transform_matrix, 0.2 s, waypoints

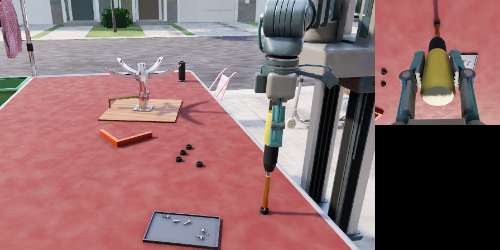R 483 584 188, 1 1 -100, 30 95 2, 34. Base. Camera 783 1169 456, -19 -91 -36, -98 20 0
matrix: -0.953 0.303 0.007 0.483 0.303 0.953 0.014 0.584 -0.002 0.016 -1.000 0.188; gripper: 0.034
base: 0.000 0.000 0.000

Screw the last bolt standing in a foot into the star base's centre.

matrix: -0.989 -0.145 0.004 0.482 -0.145 0.989 0.016 0.582 -0.007 0.015 -1.000 0.188; gripper: 0.020
